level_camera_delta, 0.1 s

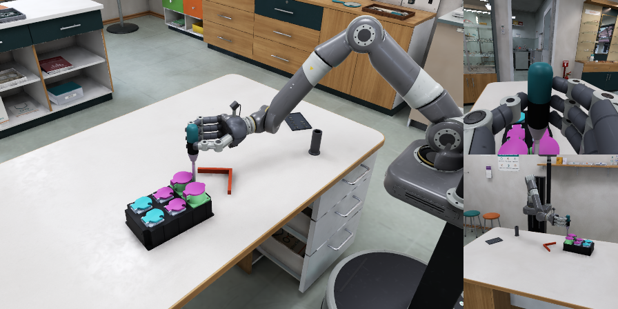R -107 661 1025, -87 -1 -50, -50 0 87, 29, tips 0 -30 176, 30 23 177, 0 23 178, -30 23 178. Base. Camera 915, 1 57 82, 100 -1 0

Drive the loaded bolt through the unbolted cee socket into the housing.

R501485499500500500485t500525492i500489497m500483494r500488496 B500500500
